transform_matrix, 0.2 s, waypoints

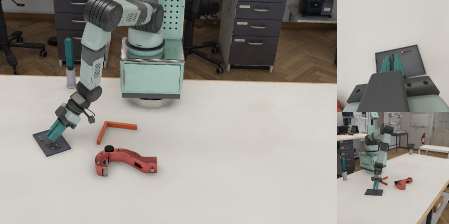R 348 -370 40, 35 -61 -71, -87 -49 0, 12. Camera 1730 -39 1091, -83 6 -56, 4 100 5
matrix: 0.352 -0.869 0.346 0.348 -0.618 -0.494 -0.612 -0.370 0.703 0.002 -0.711 0.040; gripper: 0.012

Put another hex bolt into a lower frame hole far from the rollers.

matrix: 0.352 -0.869 0.346 0.348 -0.618 -0.494 -0.612 -0.370 0.703 0.001 -0.711 0.040
